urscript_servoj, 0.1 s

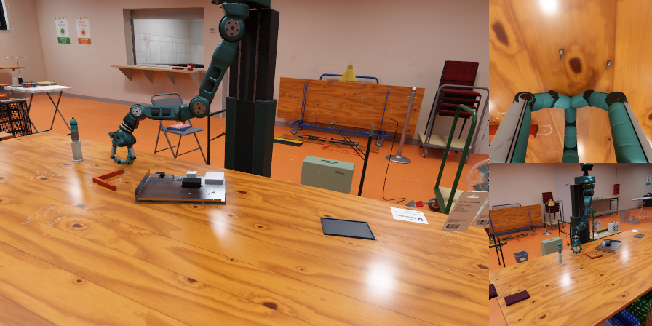R joints 56 16 74 17 -53 153, 359 -362 5, 0 0 -100, -83 56 0, 0, tips 0 -8 136, 8 4 136, -7 4 136. Torso joints 715. Base. Camera 1225 714 494, -83 -45 -34, -49 87 5
servoj([0.9692, 0.2841, 1.2848, 0.2942, -0.9284, 2.6733])
rq_move(255)
set_thumb([0.000, -0.008, 0.136])
set_index([0.008, 0.004, 0.136])
set_middle([-0.007, 0.004, 0.136])
set_torso([0.715])
set_base([0.000, 0.000, 0.0000])

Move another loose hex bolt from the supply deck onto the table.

servoj([0.9692, 0.2856, 1.2746, 0.2957, -0.9202, 2.6704])
set_thumb([0.000, -0.004, 0.134])
set_index([0.003, 0.002, 0.133])
set_middle([-0.003, 0.002, 0.133])
